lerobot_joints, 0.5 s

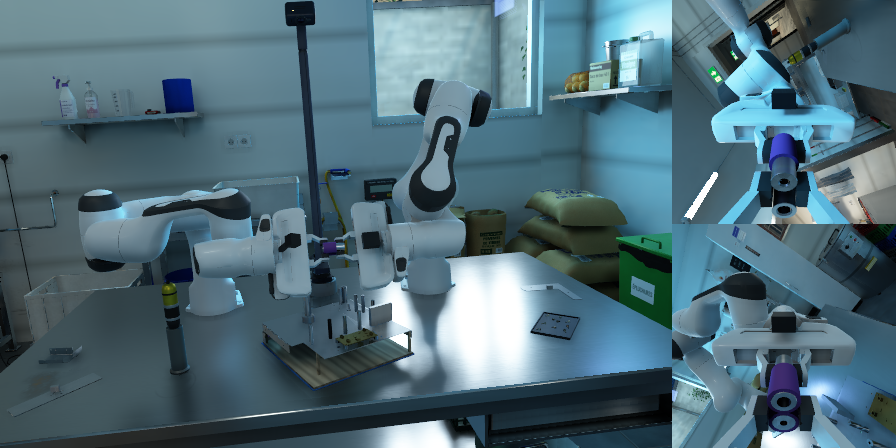R joints -57 90 87 134 8 14 -40, 553 -20 293, -1 100 0, 50 0 -87, 23. L joints -30 22 51 127 94 65 -85, 555 21 295, 0 -100 -1, 50 1 -87, 17. Camera 1630 -83 572, -98 9 -20, 10 99 -6
{"right_j1.pos": -57.4, "right_j2.pos": 89.9, "right_j3.pos": 86.9, "right_j4.pos": 133.8, "right_j5.pos": 7.9, "right_j6.pos": 14.4, "right_j7.pos": -40.3, "right_grip.pos": 29, "left_j1.pos": -30.4, "left_j2.pos": 22.4, "left_j3.pos": 50.5, "left_j4.pos": 126.9, "left_j5.pos": 94.1, "left_j6.pos": 65.4, "left_j7.pos": -84.9, "left_grip.pos": 21}

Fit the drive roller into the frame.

{"right_j1.pos": -57.4, "right_j2.pos": 89.9, "right_j3.pos": 86.8, "right_j4.pos": 133.8, "right_j5.pos": 8.0, "right_j6.pos": 14.2, "right_j7.pos": -40.2, "right_grip.pos": 0, "left_j1.pos": -30.4, "left_j2.pos": 22.4, "left_j3.pos": 50.6, "left_j4.pos": 126.8, "left_j5.pos": 94.2, "left_j6.pos": 65.6, "left_j7.pos": -85.1, "left_grip.pos": 45}
